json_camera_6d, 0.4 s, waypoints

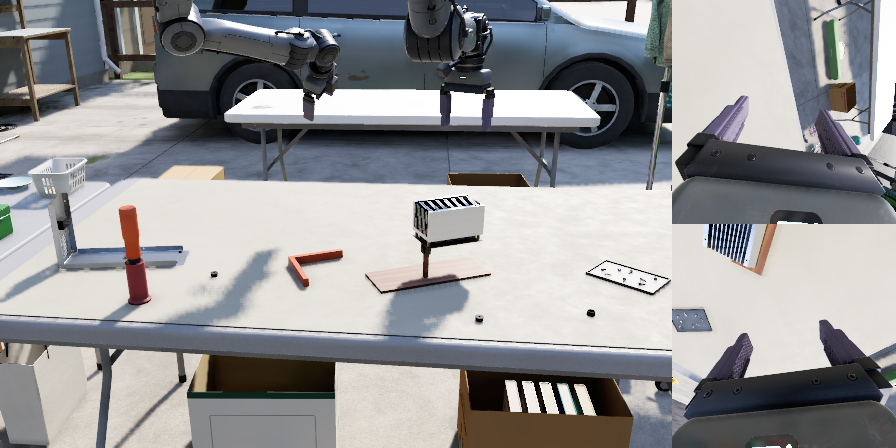R 303 -236 1551, 2 93 36, -80 -20 57, 94. L -47 -330 1812, -7 50 87, 50 -74 46, 94. Base. Camera 642, -2 -93 -36
{"right": {"position": [0.303, -0.236, 1.551], "rotation": [-0.601, 0.296, -0.743, -0.799, -0.200, 0.567], "gripper": 0.094}, "left": {"position": [-0.047, -0.330, 1.812], "rotation": [-0.866, -0.460, 0.198, 0.497, -0.737, 0.459], "gripper": 0.094}, "base": [0.000, 0.000, 0.000]}

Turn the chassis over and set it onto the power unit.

{"right": {"position": [0.302, -0.236, 1.551], "rotation": [-0.601, 0.296, -0.743, -0.799, -0.200, 0.567], "gripper": 0.094}, "left": {"position": [-0.089, -0.239, 1.791], "rotation": [-0.264, -0.862, 0.433, 0.962, -0.268, 0.053], "gripper": 0.094}, "base": [0.000, 0.000, 0.000]}
